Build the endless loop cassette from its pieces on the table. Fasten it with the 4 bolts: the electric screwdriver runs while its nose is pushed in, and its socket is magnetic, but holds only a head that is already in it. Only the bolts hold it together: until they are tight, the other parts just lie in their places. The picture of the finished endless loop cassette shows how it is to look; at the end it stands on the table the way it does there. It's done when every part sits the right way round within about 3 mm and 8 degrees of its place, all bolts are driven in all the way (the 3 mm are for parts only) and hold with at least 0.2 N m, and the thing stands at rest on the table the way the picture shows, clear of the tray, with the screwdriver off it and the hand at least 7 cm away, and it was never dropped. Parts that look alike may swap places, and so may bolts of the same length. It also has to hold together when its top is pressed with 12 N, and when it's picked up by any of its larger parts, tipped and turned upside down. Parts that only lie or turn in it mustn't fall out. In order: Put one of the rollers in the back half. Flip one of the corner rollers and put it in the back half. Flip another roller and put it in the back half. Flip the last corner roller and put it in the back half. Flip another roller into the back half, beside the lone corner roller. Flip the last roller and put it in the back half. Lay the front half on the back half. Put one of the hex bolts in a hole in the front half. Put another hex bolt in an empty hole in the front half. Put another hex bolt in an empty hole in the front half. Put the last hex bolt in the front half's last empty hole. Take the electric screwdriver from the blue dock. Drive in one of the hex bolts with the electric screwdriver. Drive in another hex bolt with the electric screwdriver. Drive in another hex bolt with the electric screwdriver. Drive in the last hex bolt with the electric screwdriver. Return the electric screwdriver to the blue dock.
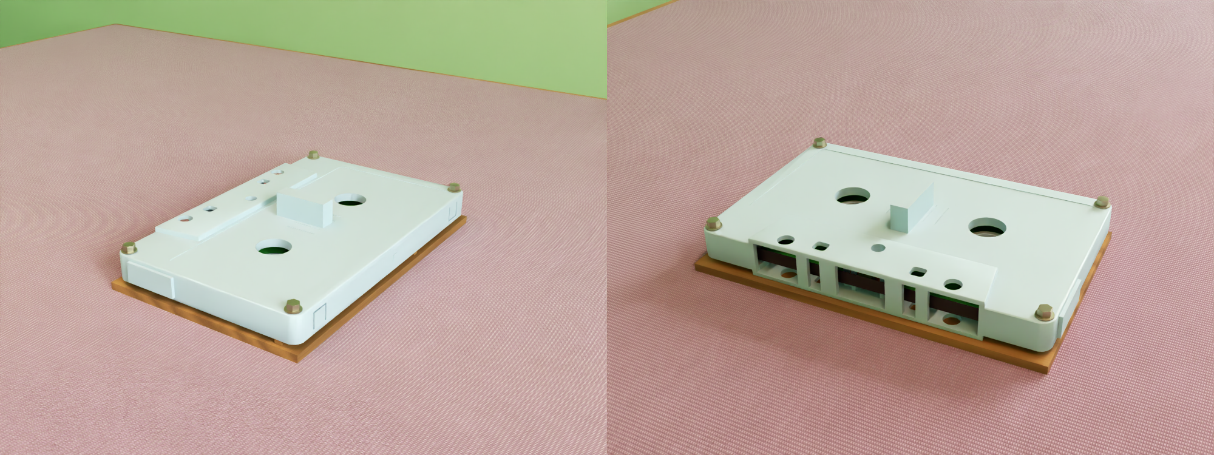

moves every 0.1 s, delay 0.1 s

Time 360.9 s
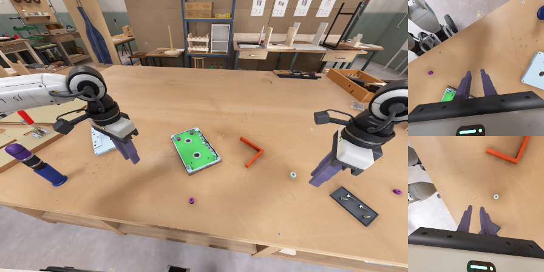C544 R589598302500600499560501580023e634520243 L441598320500600500410500544029e382527273

hold
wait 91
R501502503499499499505 L502500500499500498500
R503507509498497496500 L508499500498499495500
R507513518497494491500 L516497500496497490500
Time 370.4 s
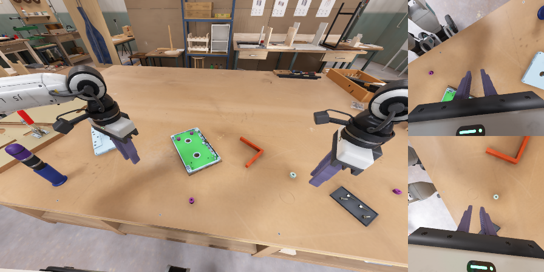C544 R589598303501600498559501581023e633520246 L442598320502600499410503544029e382528274

R513520527495490487500 L525496499493495484500
R514522530494489486500 L532494499492494480504
R511520525495491489500 L536494499491494478500
R507515519496494493500 L537493500491494476500
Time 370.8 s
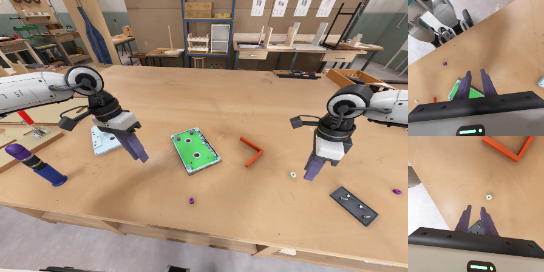C544 R594607314520598492547498588028e622520262 L454596320527596490411529536029e382530274

R505512513497496495500 L537492501491494476500
R504514512498496496504 L536493501490493476504
R505522514497495496500 L536493500490493476497
R505525513497495496500 L535494500491493476500e500513501
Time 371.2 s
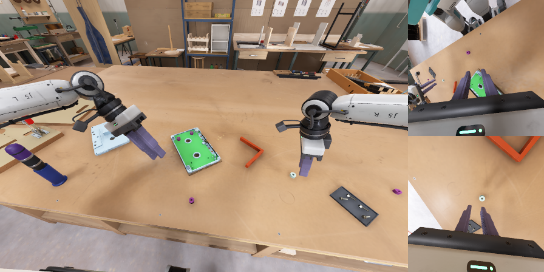C544 R596612320527596489542499591028e618522268 L468593320557581482423559523033e382535274

R502521507498497497500 L535494500491494476500
R501513502 L535494500491494476500
R500506500 L535496501491493476500
L536497502490493476500
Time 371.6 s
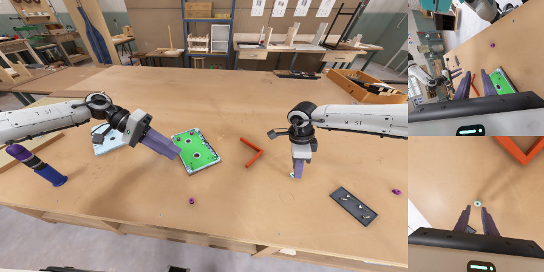C544 R597622323532594486537501593032e613527274 L485590320585548480452587505030e383545276

L537497502490493477500
L537497502491493478505
L537497501492494479500
L533498500494495483500
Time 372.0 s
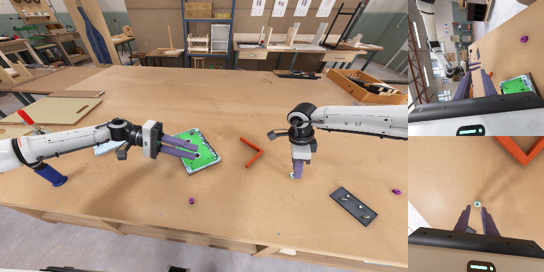C544 R597622323532594487537500593032e613527274 L500589321597518483480598490030e387555278

L524498499496497490497
L514499499498498496500
L506500499
L502499500500500500507
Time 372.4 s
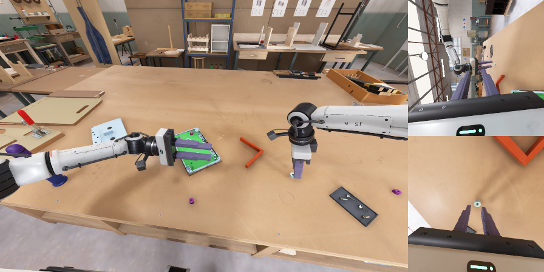C544 R597622323532594487537500593032e613527274 L511589321599500488498598483035e392565280

hold
hold
hold
hold
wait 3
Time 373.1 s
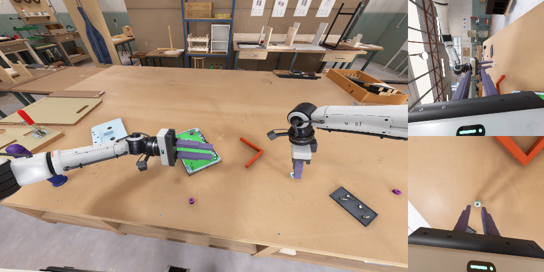C544 R597622323532594487537500593032e613527274 L511588321599500488498598483032e392565280

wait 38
R501504501
R501510502
R501514502
R501514501
R500510500
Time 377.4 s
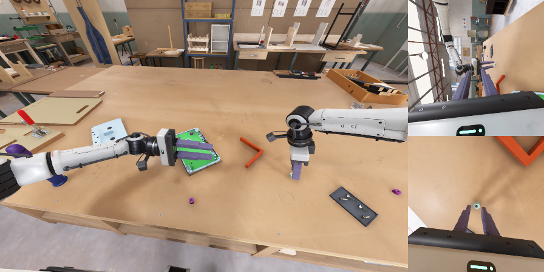C544 R598626324532594487537501593032e612530275 L511588321599500488498598483032e392565280

hold
hold
R500500500500500500484
hold
hold
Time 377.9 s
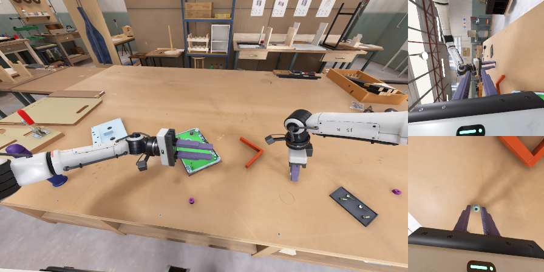C544 R598628324532594487537500593032e612530275 L511588321599500488498598483032e392564280

hold
R500499500
R500495500
R500491501500500500495
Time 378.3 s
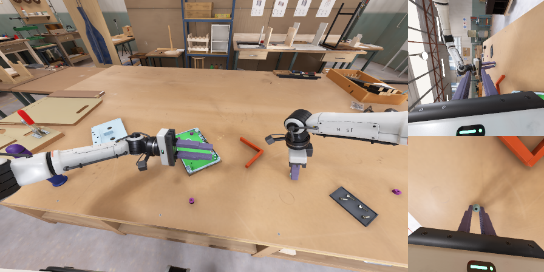C544 R598628324532594487537501593021e612530275 L511588321599500488498598483032e392565280

R500490501
R501491500
R501495500
hold
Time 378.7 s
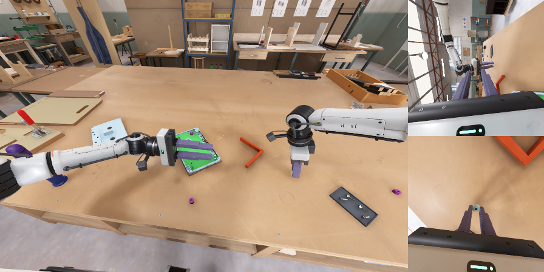C544 R598624324532594487537500593021e612528274 L511588321599500488498598483032e392565280

hold
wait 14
R499499500
R498493500500500501500e501493498
R496484499501500504500
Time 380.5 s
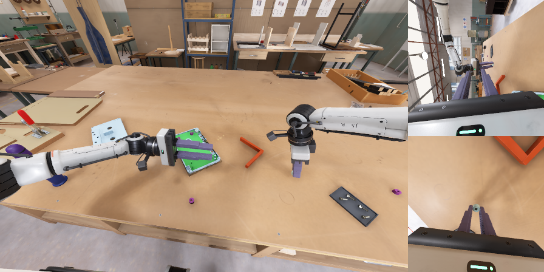C544 R598623324532594487537501593021e612527274 L511589321599500488498598483032e392564280

R485476499502500511500
R472471499503499519500
R462472499504499523500
R457477498504499525500
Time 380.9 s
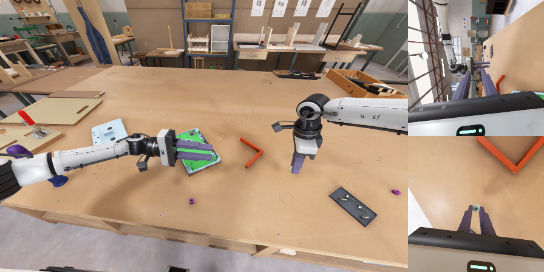C544 R589613323512599491536504593021e620524267 L511589321599500488498598483032e392565280

R454481499504499527500
R454483499504499527500
R455483498504499527500
R455483498505499527500e512512485
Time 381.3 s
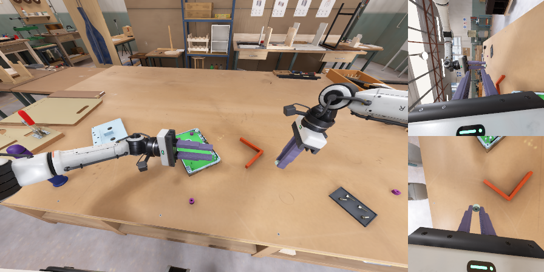C544 R569604323473596496531512594021e626529260 L511589321599500488498598483032e392565280

R455484499505499527500 Le499499502
R455484499504498527500
R455486498504498527500
R455487497505499527500
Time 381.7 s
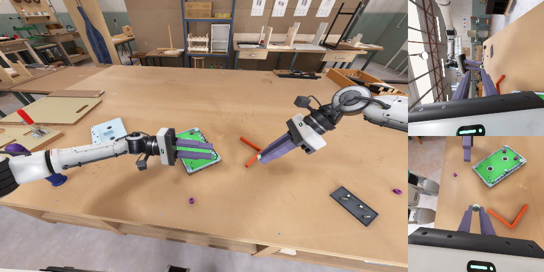C544 R550596322438578501523517596021e630535256 L511588321599500488498598483032e392563281

R455488498505499527500
R456489499505499527500
R455490500504500523500e495527505
R456491501503500519500
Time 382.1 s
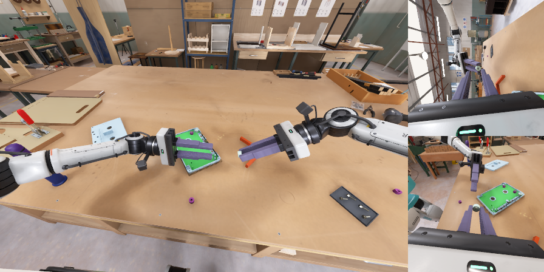C544 R530591321412548504514518597021e629547256 L511588321599500488498598483032e392563281

R465494501502500512500 L499500500
R479498501501500506500
R490499500
hold
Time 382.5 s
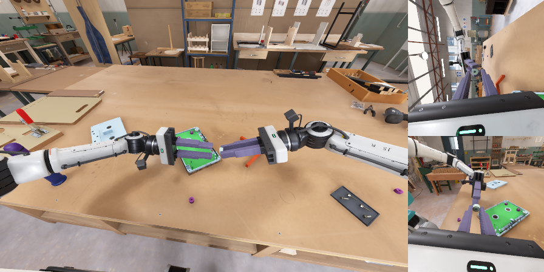C544 R518588321406534505511517598021e626551259 L511587321599500488498599483032e392563280

hold
R500501500
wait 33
L503499500
L508497501
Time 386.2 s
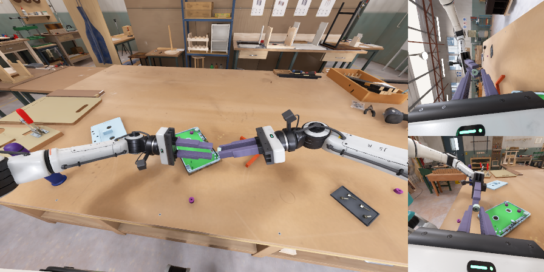C544 R517588321406534505511518598021e626551260 L511587321599500488498598483032e392563280

L512496500
L512498499
L509500499
hold
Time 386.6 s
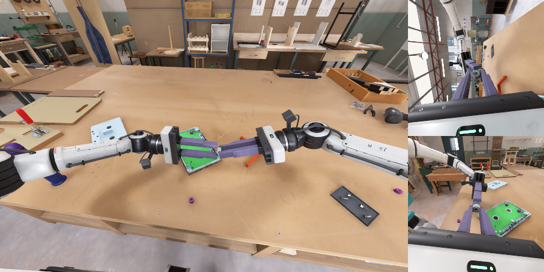C544 R517588321406534505511518598021e626551260 L515586321599500488498598483032e394563282

hold
L500500500500500500484
L500500500
hold
hold
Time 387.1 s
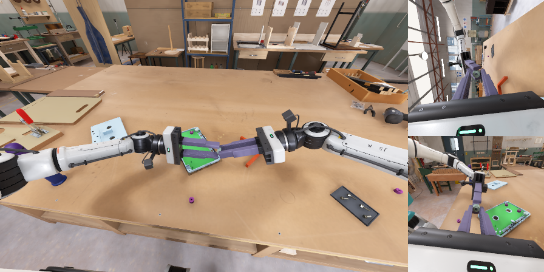C544 R517588321406534505511518598021e626551260 L516586321599500488498598483032e395564283

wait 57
R500500500500500500515
R500500500500500500511
hold
hold
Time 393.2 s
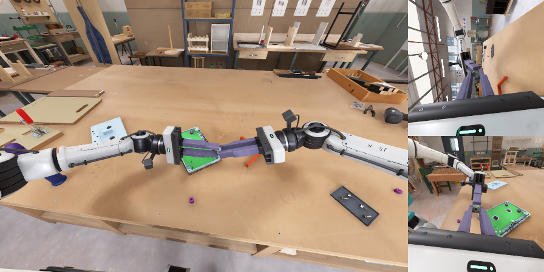C544 R517588321406534505511518598021e626552260 L516586321599500487498598483021e395564283

hold
hold
R501500500
R508500499500500499500 L494501501501501501500
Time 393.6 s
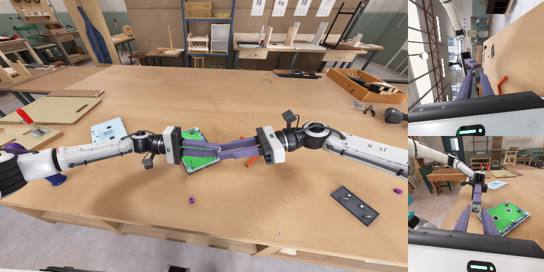C544 R517588321406534505511518598032e626552260 L516586321599500488498598483021e395564283

R517500497500500497500 L487503503502503503500
R530501493499500492500 L487507505506508509500
R542502491498501485500e515473482 L492511508509513514500e516476521
R549502488498501479500 L498512508509514515500
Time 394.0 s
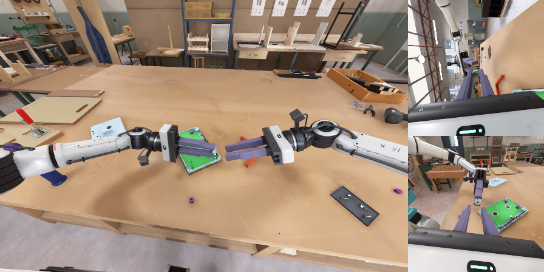C544 R524588320408540505513517598032e629549256 L512588323598507482491599487021e395561284

R550503485498500475500 L501511507508512514500
R550505484497500473500 L502510505507509511500
R551505485497501472500 L502507504505507508500
R551506485497501472500e503477490 L503507504505507508500
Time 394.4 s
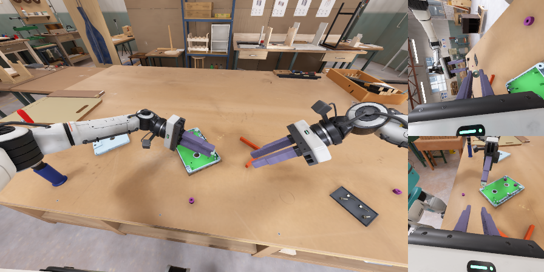C544 R546590314427569505520514597032e635537247 L512593326590529467470595503021e403553293

R551508486497501472500 L504508506507508510500
R551509487497501472500 L505512508509509514500
R551510486497500472500 L506515511511510518500
R549509487497500473500 L506516513513510521500
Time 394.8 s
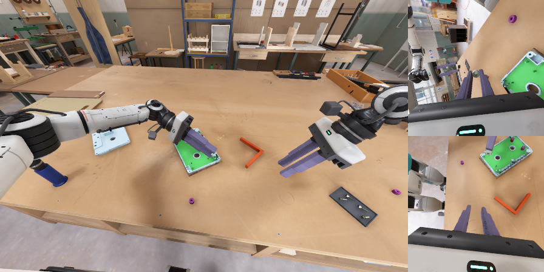C544 R571595307466594503527507596032e636529242 L514599329577549459454587519021e417546301

R545509487497501476500e498490501 L504517514514508522500
R534507490498500481500 L503516514514506521500
R521504494498500487500 L503515513514504520500
R510503497 L503511511511502516500
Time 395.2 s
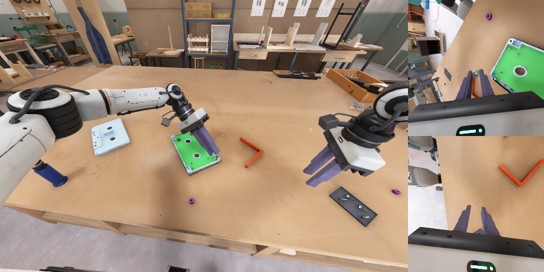C544 R588598303497600500529501596032e636526242 L515606335552578464433563541021e431536305

R504501499500500498500 L501507508508500511500
L500506506507500508500
L501506506506500508500
L502509508508501513500
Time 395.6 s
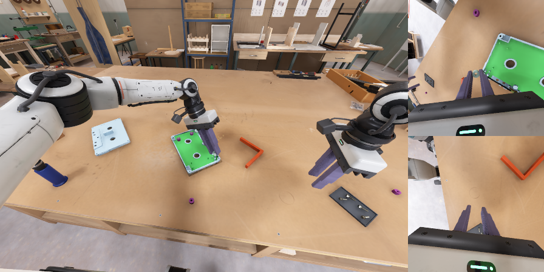C544 R590598302500600500529500596032e636526242 L516609338538589474425546547021e436532306

L502513511512501518500
L502515513514500519500
L501516513514500518500
L500514510511500514500
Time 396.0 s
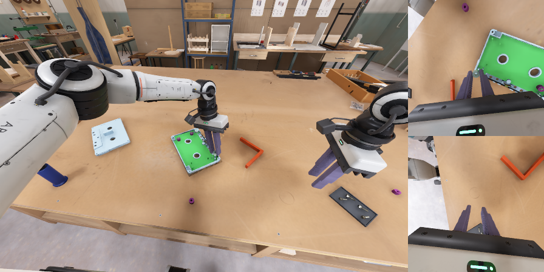C544 R590598302500600500529500596032e635526242 L516615343515598488418520553021e449527306

L499511506507501509500
L499507502503501504500
L500503500501500501500
hold
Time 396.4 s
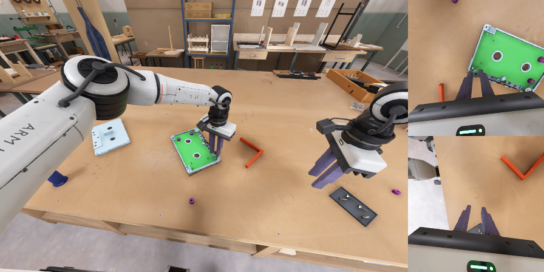C544 R590598302500600500529500596032e635526242 L516620345500600499417501555021e458527304

hold
hold
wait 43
L500501500
L500503500
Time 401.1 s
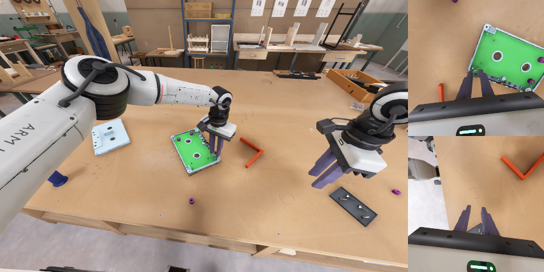C544 R590598302500600500529500596032e636526242 L516620345500600499416501555021e458527304

L500505501
L500506501
L500506500
L500505500
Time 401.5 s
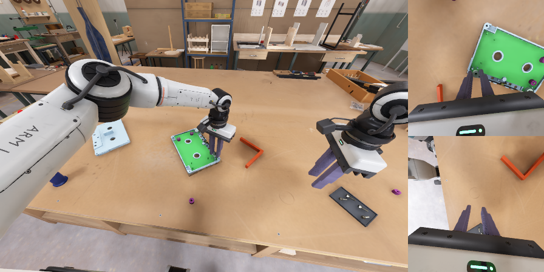C544 R590598302500600500529500596032e636526242 L516622346500600499416501555021e459528304

L500505500
L500506500
L500505500500500500514
L500505500500500500506
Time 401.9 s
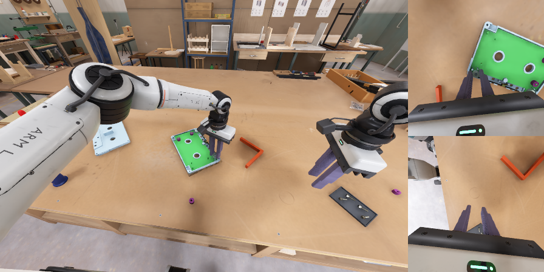C544 R590598302500600500529500596032e636526242 L516623346501600499416501555021e459529305

hold
hold
hold
R500500500
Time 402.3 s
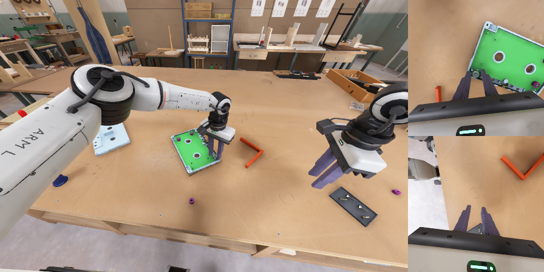C544 R590598302500600500529500596032e636526242 L516625346500600499416501555027e459530304

hold
L500498500
L500496500
L500494500
